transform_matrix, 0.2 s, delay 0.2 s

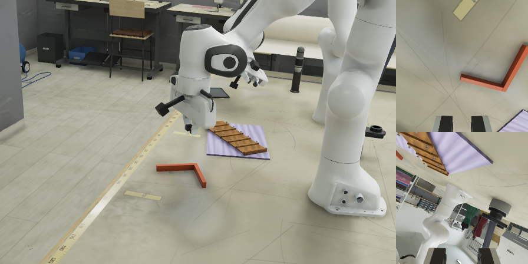R 398 -245 156, -39 81 -45, -69 -58 -44, 29. L 481 470 200, 0 0 -100, 68 -74 0, 17. Camera 202 1715 701, 19 -91 -37, -97 -23 7
right matrix: 0.609 -0.691 -0.389 0.398 -0.138 -0.576 0.806 -0.245 -0.781 -0.437 -0.446 0.156; gripper: 0.029
left matrix: 0.736 0.677 0.001 0.481 0.677 -0.736 0.000 0.470 0.001 0.001 -1.000 0.200; gripper: 0.017

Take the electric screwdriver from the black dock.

right matrix: 0.720 -0.634 -0.281 0.370 -0.197 -0.575 0.794 -0.332 -0.665 -0.517 -0.539 0.191
left matrix: 0.736 0.677 0.001 0.481 0.677 -0.736 0.002 0.470 0.003 -0.001 -1.000 0.200
